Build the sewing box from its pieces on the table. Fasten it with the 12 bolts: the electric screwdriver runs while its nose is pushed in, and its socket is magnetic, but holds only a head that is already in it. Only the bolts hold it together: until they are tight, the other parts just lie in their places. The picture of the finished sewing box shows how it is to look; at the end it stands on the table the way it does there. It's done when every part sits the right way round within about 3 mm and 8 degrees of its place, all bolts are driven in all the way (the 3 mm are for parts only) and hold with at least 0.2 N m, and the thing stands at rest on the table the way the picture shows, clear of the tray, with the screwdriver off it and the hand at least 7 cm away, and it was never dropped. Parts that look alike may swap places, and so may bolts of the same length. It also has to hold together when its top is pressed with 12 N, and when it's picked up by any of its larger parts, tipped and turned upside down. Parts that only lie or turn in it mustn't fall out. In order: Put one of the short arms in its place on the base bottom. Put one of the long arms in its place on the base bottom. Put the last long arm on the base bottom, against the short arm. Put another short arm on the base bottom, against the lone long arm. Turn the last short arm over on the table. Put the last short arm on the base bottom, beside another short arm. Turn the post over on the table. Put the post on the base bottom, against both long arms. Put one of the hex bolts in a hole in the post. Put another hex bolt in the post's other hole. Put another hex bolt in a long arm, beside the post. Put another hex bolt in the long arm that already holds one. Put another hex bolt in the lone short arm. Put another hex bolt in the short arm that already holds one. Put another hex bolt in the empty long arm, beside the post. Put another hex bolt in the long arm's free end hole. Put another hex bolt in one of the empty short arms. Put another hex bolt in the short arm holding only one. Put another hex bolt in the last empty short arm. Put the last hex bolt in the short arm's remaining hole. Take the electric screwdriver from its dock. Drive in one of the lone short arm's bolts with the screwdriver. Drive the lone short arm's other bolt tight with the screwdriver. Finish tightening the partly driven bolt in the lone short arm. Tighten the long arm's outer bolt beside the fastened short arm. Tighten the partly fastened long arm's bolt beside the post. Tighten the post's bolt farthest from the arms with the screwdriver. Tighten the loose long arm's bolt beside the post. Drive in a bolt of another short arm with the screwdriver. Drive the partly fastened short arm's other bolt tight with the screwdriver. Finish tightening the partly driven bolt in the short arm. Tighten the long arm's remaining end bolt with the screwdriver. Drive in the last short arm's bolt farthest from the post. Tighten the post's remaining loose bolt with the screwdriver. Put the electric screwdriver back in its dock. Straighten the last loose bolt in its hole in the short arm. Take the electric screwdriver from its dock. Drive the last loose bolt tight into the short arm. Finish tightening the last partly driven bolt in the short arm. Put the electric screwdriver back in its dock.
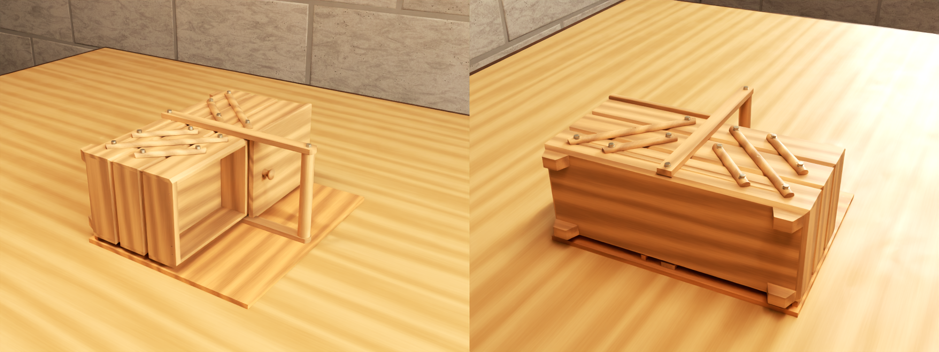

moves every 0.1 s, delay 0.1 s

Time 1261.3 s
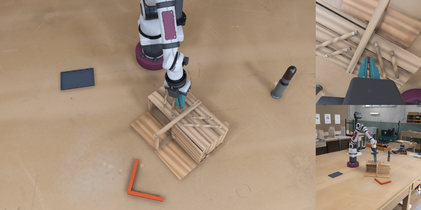C560 R523738386515599496413515546004

hold
hold
hold
hold
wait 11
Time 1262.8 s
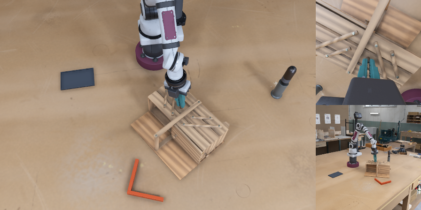C560 R523738386515599496413515546004

hold
R499503500500497501500
R500503500500493502500
R500502500500490502500
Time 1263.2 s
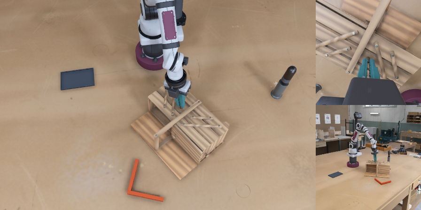C560 R523738386514599496410514542004

R501502500500490502500
R501502500500490502500
R501502500500490502500
R501502500500490502500
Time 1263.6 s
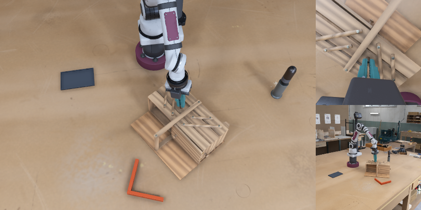C560 R522738386511599498405511529005

R502502500500490502500
R502502500500490501500
R502502500500490501500
R502502500500490501500
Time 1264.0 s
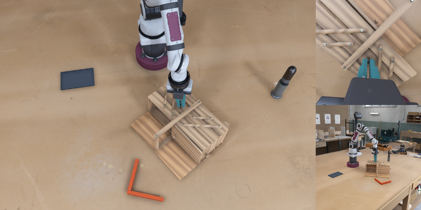C560 R522738386508600499401508515005

R503502500500490501500
R503502500500490501500
R503503500500490501500
R501503500500490502500
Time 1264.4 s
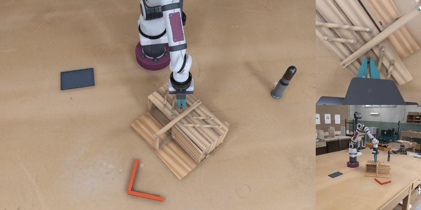C560 R523738386506600500400506502005

R501503500500490501500
R501503500499490501500
R502502500499491502500
R502502500500490502500
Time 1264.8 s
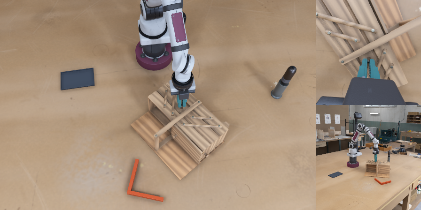C560 R523738386503600500401503486005

R502502500500490501500
R501502500500491501500
R501502500500491501500
R501502500500494500500
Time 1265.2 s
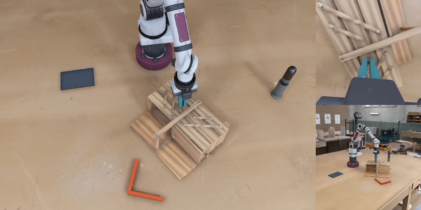C560 R523738386500600500404501472005

hold
hold
hold
hold
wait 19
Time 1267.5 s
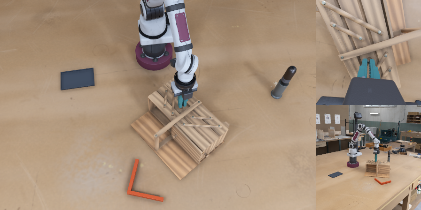C560 R523738386500600500404501471005

hold
hold
hold
hold
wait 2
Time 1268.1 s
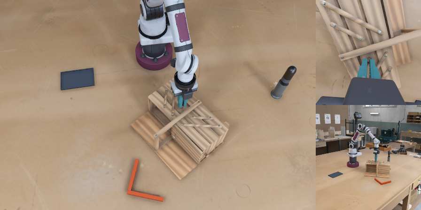C560 R523738386500600500404501471005

hold
hold
hold
hold
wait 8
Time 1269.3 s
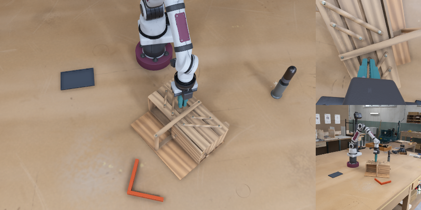C560 R523738386500600500404501471005

hold
hold
hold
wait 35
R501501499500503500500
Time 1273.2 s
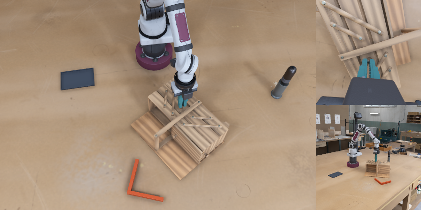C560 R523738386501600500404501471005

R501501499500505499500
R501500499
hold
R501499499
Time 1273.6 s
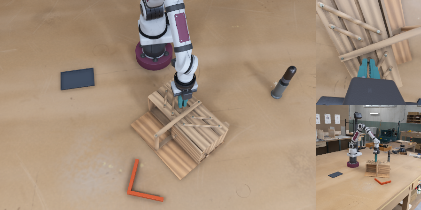C560 R523738386501600501403501475005

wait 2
R501498500
hold
R500499500500501500500
hold
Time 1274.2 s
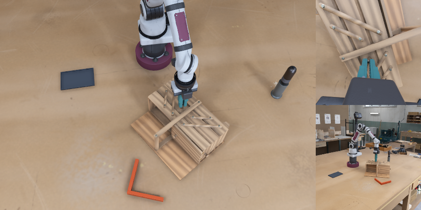C560 R524737386501600500403501475005

R500500500500500500500
hold
hold
hold
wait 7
